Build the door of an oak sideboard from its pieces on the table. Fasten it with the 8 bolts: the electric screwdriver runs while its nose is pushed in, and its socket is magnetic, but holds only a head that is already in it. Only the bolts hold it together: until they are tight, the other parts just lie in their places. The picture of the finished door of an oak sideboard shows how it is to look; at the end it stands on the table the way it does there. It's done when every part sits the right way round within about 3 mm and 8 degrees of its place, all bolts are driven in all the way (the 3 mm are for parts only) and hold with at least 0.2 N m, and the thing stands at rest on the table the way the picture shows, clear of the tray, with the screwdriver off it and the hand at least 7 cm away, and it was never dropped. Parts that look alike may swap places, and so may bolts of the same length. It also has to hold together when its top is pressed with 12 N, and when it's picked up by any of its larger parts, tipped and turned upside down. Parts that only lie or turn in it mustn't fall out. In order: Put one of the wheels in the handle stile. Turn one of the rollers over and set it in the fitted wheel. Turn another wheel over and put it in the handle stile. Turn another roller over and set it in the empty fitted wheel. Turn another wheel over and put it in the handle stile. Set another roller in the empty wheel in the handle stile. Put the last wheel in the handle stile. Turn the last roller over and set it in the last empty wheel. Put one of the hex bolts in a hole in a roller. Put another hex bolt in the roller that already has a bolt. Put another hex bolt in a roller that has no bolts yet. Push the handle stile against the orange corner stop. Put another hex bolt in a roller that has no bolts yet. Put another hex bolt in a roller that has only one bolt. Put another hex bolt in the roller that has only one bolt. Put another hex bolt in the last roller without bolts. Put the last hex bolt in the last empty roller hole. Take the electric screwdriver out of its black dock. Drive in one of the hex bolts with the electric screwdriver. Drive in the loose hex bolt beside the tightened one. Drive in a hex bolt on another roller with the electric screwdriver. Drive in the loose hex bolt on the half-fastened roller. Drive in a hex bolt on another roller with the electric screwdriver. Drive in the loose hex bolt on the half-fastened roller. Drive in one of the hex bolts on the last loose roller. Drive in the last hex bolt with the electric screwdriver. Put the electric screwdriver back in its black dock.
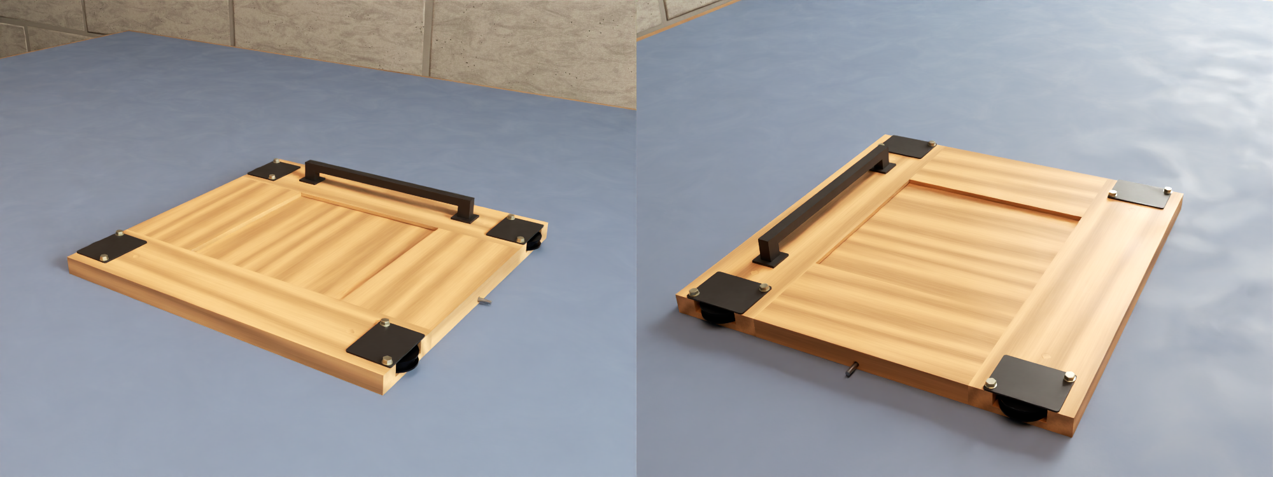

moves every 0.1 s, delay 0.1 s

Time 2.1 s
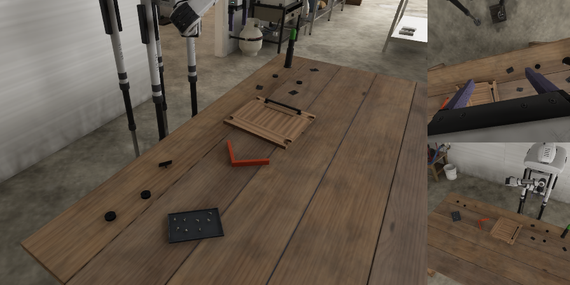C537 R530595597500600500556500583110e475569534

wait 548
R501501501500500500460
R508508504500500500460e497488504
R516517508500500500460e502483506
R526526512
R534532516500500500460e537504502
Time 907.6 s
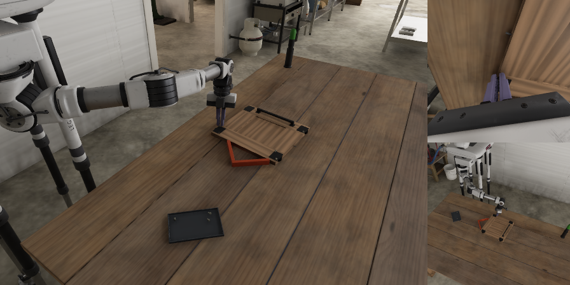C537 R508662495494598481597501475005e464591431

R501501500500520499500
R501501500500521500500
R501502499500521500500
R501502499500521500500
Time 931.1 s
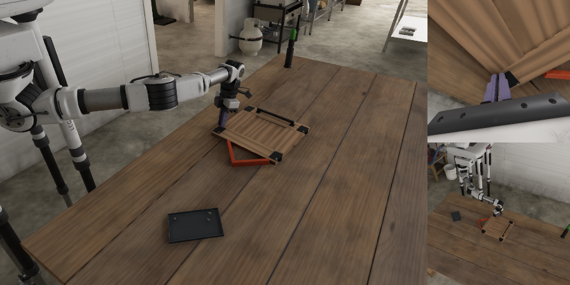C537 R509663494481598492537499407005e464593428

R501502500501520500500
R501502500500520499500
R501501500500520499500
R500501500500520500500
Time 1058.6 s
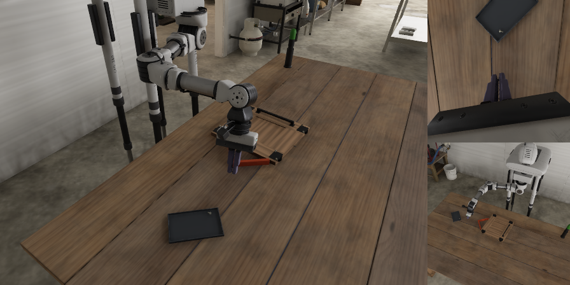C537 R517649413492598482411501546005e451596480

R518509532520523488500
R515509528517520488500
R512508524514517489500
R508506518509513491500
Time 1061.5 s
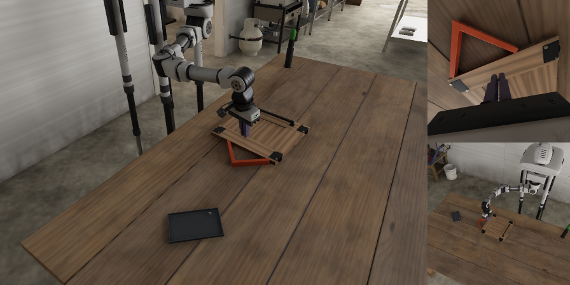C537 R531654470512599511435500576005e457606526

B479545500
B479545500
B480544500
B480542500
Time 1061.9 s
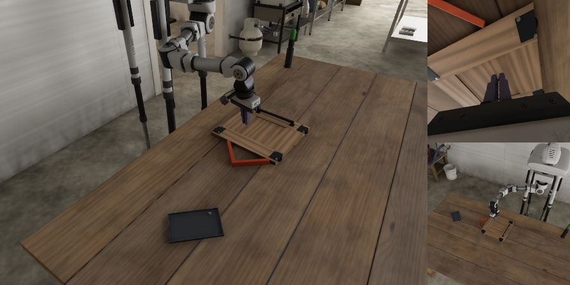C537 R534654491512599511435500576005e460606546

B482539500
B483536500
B484533500
B486530500
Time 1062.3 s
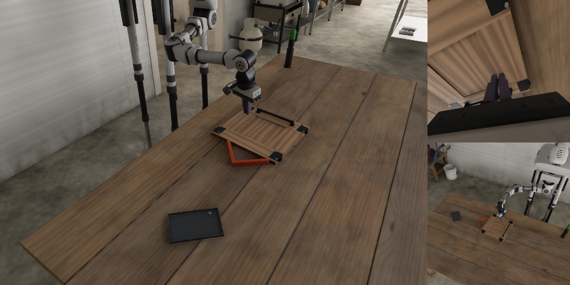C537 R537654508512599511435500576005e462606563

B488526500
B490522500
B492517499
B494512499
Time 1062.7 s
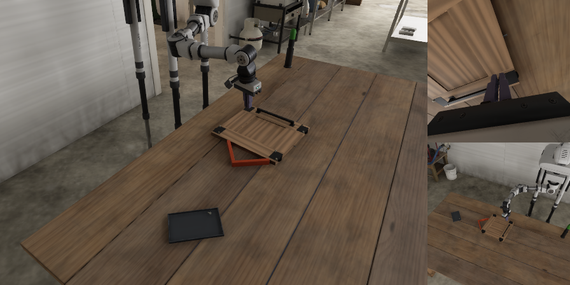C537 R539654519512599511435500576005e464606573

B497507500
R500501499
hold
hold
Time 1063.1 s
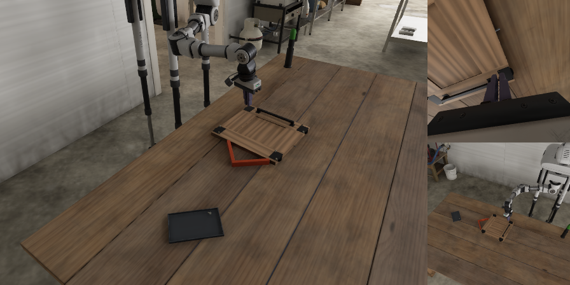C537 R539654522512599511435500576005e464606575

hold
hold
hold
hold
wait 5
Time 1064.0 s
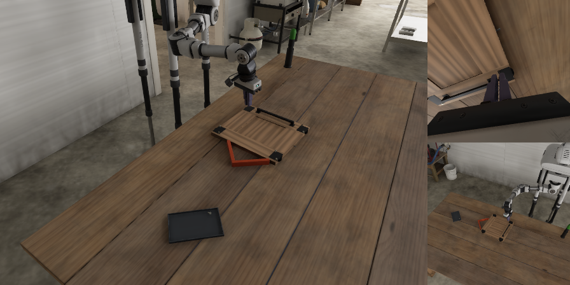C537 R539654522512599511435500576005e464606575

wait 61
R500502500
R501509502501500499500
R502515503502500498500
R502516503502500498500
R501512502
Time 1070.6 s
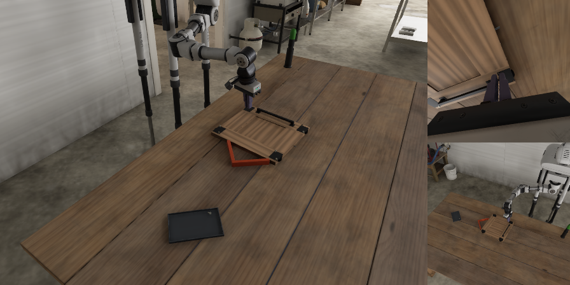C537 R540658523514598513435500576005e464608575

R500508501
R500505500
R501504500
hold
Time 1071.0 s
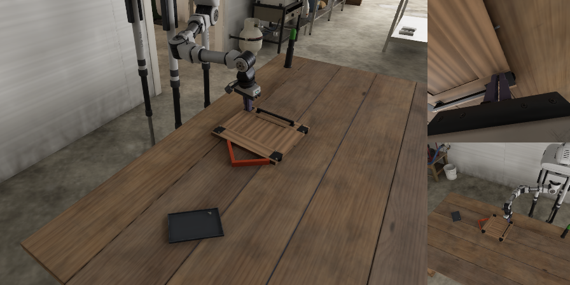C537 R540661523515598513435500576005e464610576

R500501500
hold
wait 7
R500501500500495500500
R501503499500488500500
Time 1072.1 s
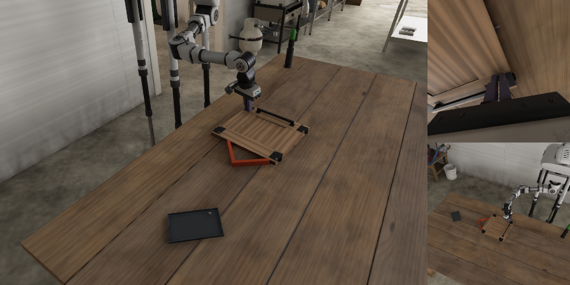C537 R540661523515598513434500575005e465610576

R501503499500483500500
R501502499500482500500
R501502499500483500500
R502502499500483500500
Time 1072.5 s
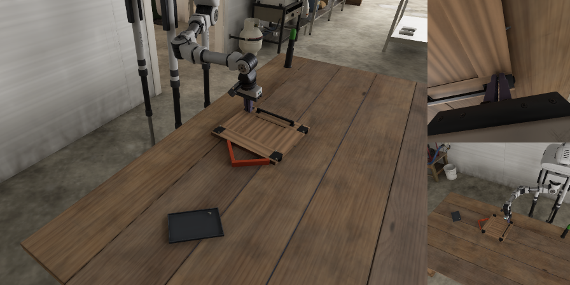C537 R540662523511598516419500558005e468609574

R502502500500483500500
R502502500500483500500
R501502501500483500500
R500502501500482500500
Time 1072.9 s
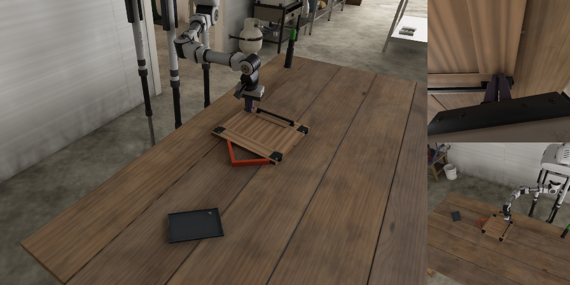C537 R541662522508598518408500540005e470608574

R500502501500482500500
R499501500500483500500
R499501500500483500500
R499501500500483500500
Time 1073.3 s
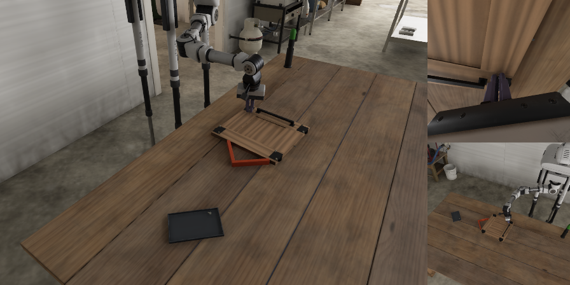C537 R541662523503598520401500513005e473607573

R500502499500483500500
R501502499500482501500
R501502499500482501500
R501502499499483500500
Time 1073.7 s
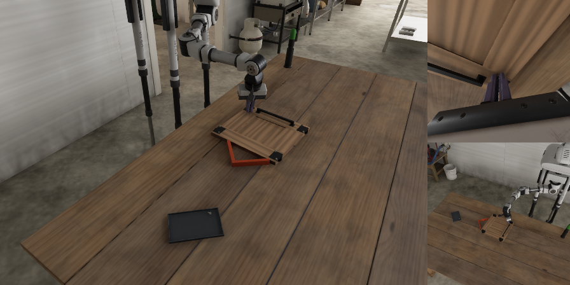C537 R541662522497598520401500488005e477605572

R502501499499483499500
R502501500500483500500
R502501500500483500500
R502501500500483500500
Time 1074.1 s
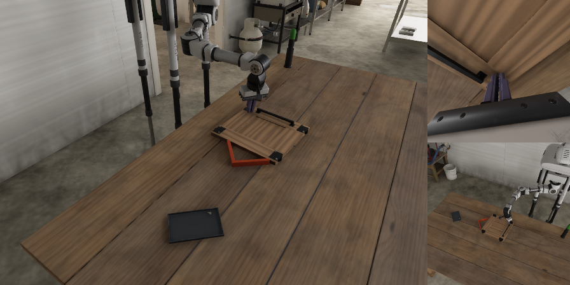C537 R541662522493598519407500464005e479604571

R501502501500483500500
R501502501500483500500
R500502501500488500500
hold
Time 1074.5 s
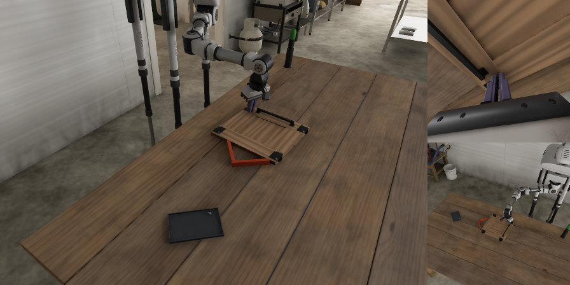C537 R542662522488598517418500443005e480603571

hold
hold
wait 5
R500502501500503500500
R500502500500511500500
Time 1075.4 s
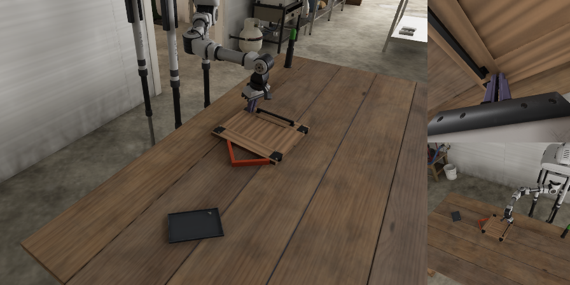C537 R542662522488598517418500442005e480603571

R500502500500518500500
R500501499500520500500e496507501
R500501499500521500500
R500501499500521500500
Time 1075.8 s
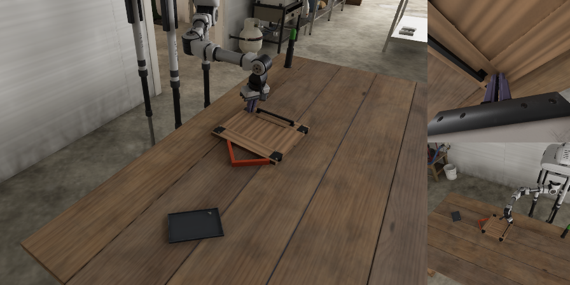C537 R541662522492598519406500465005e478605571

R500501500499521499500
R499501500499521499500
R499501500500521500500
R499501500500521500500
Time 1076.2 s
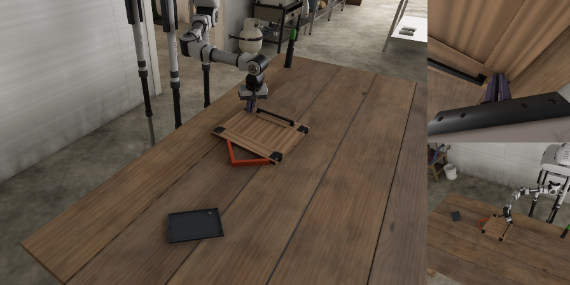C537 R541662522499598520400500494005e475606572

R500501500500521500500
R500501500500520500500
R500501500500520500500
R500501500500520500500
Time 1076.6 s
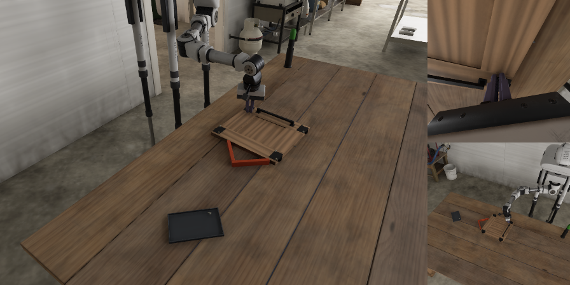C537 R541662522503598520402500519005e473607572

R500501500500521500500
R500501500500521500500e492507504
R500500501500520499500
R500500501500520499500
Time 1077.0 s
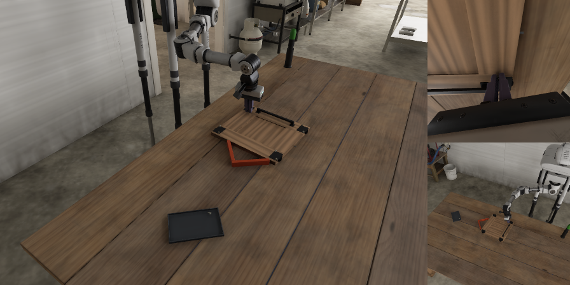C537 R540662522510598517413500550005e469609574

R499500501500521500500
R500500501500521500500
R500500500500520500500
R500501500500520500500
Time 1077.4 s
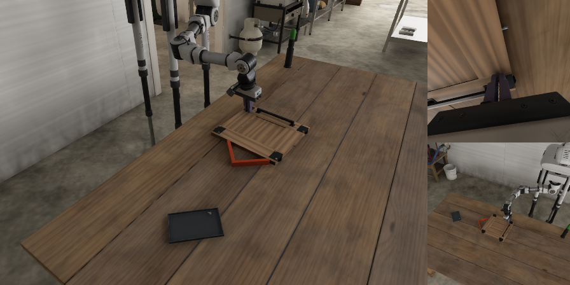C537 R540662523514598513431500573005e465611576

R500501500500520500500
R500501500500520499500
R500501501500520500500
R500501501500520500500
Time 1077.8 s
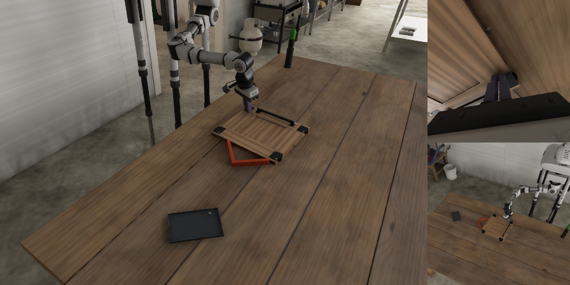C537 R540662523517598509455500589005e461612577

R500501501500520500500
R500501500501520499500
R500501501501521499500
R501501501500521500500e495506504
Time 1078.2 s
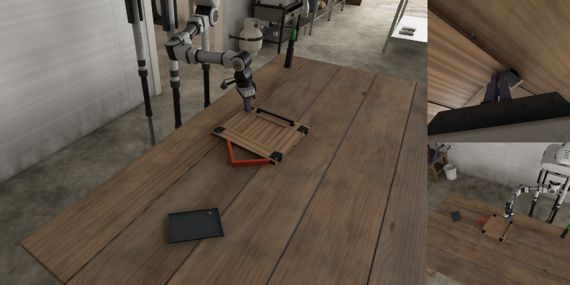C537 R540662523520598504483500598005e458613578

R501501500500517500500
R501500500500509500500
R501499500
R501498499
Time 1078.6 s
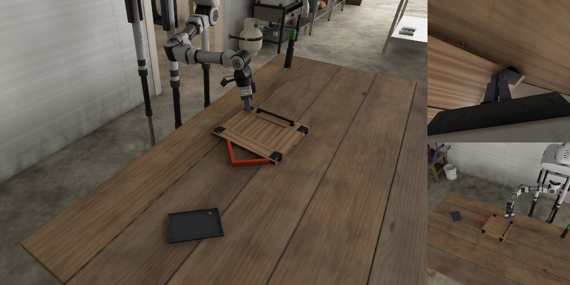C537 R540662524519598500499500600005e457614579

R501497499
R500497499
hold
hold
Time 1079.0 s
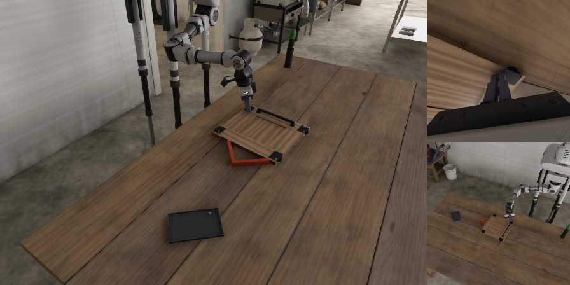C537 R540662524519598501498500600005e458614579

hold
hold
hold
hold
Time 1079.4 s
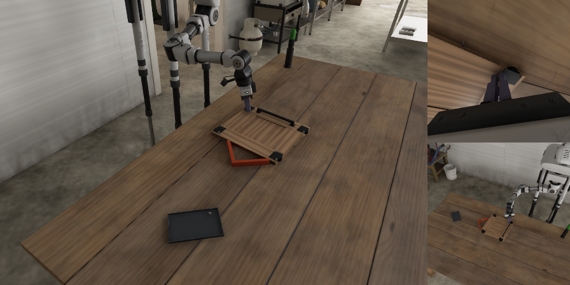C537 R540662524519598501498500600005e458614579

hold
hold
R500499499
R501500499
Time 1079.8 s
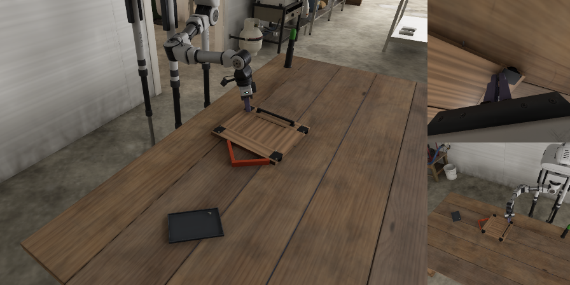C537 R540662524519598501498500600005e458614579

R501500500
R501500500500500500514
R500500500500500500507
hold
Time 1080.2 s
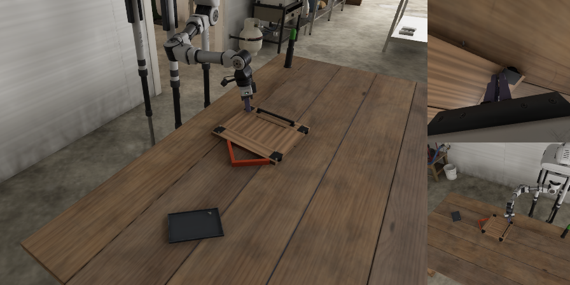C537 R540662524519598501498500600005e458614579

hold
hold
hold
hold
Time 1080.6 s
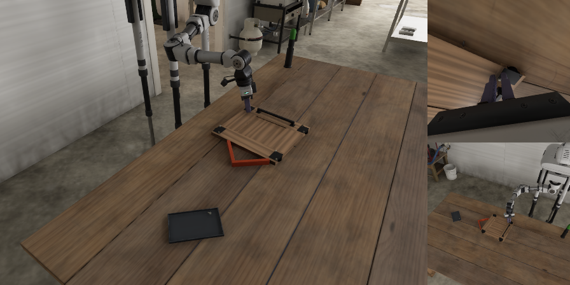C537 R540662524519598501498500600012e458614579

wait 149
R500499500
R500493500
R500486500
R501483499500497500500
R501484499500493500503
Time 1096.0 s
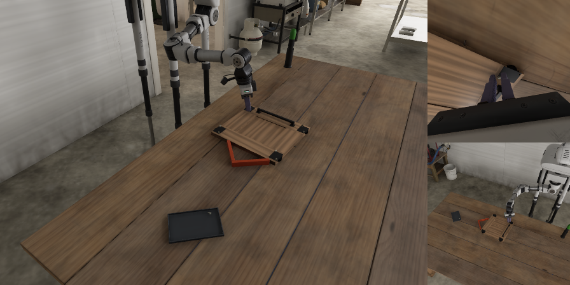C537 R540659524519598501498500600012e458612578

R501488499500484501500
R501492499499475502500
R502496498499467503500
R502498498499463503496
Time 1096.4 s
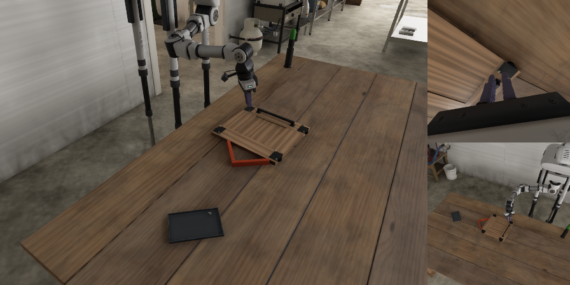C537 R540654523517598505471500596015e462608576

R502499498499462503500
R502499498498462503500
R502499498497462502506
R502500498497461502500
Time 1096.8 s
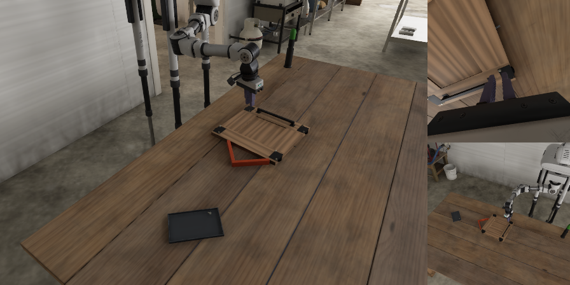C537 R541654522509599510426500567011e468604574

R502501498497461501500
R502501498497462501500
R501501498497462501500
R502500498497462500500
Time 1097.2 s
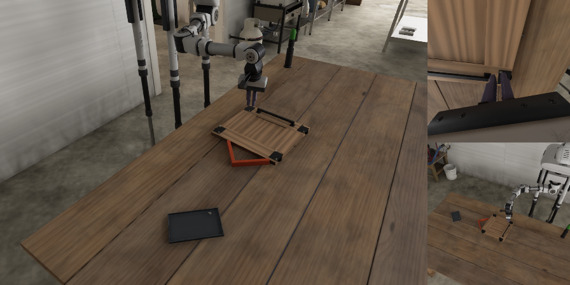C537 R542654521502600509402500519011e471602573

R502500499497462500500
R502501499496462499500e500501500
R502502498496462499500
R502502498497464499500
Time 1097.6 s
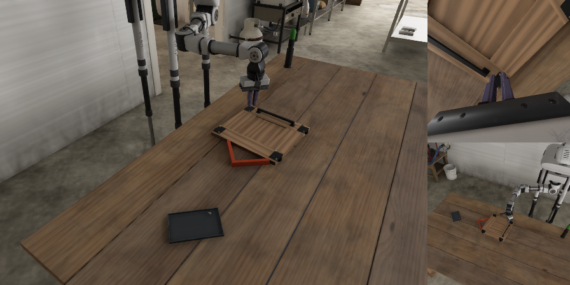C537 R543654521499600504406500465011e471601573

R502502499498470499500
R502501500499475498500
R501501500499482499500
R501500500499488499500
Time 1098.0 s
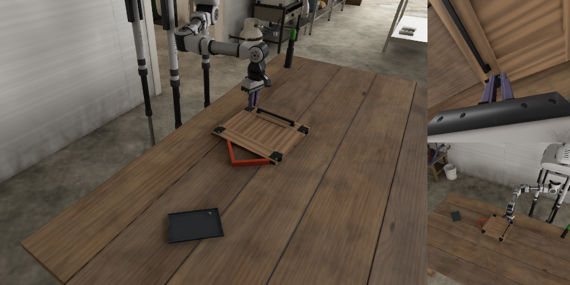C537 R543655520500600501428500430011e470601573

hold
R500500500500498500500
hold
hold
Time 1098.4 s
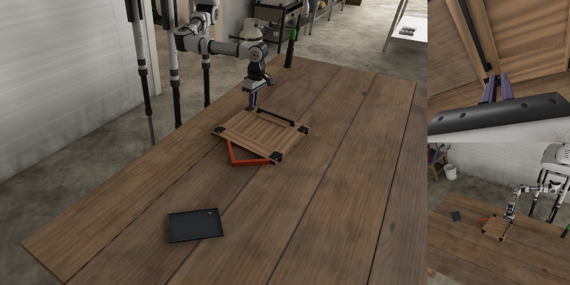C537 R544655520500600500434500425011e470601573

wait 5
B500499500
B501496500
B502492500
B503489500
B504486500
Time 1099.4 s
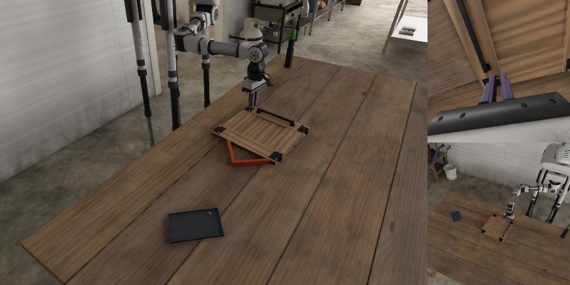C537 R543655518500600500434500425011e469601570

B505483500
B506479500
B507476500
B508473500
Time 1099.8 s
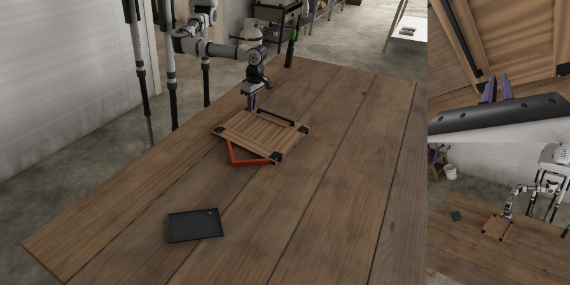C537 R540655511500600500434500425011e467601562

B509471500
B509468500
B510466500
B510464500
